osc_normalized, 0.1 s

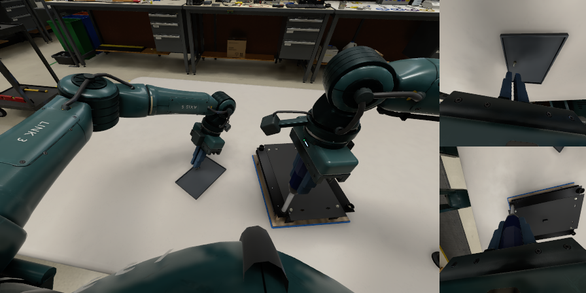R 343 -109 955, 0 0 -100, 97 25 0, 29. L 472 157 802, -35 35 -87, -71 -70 0, 6. Base. Head 10 45. Camera 109 14 1261, 70 12 -71, 17 -98 0

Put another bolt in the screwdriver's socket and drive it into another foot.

[0.000, 0.002, -0.005, 0.000, 0.000, 0.000, 1.00, 0.000, 0.000, 0.000, 0.000, 0.000, 0.000, 0.85, 0.000, 0.000, 0.000, 0.000, 0.000]
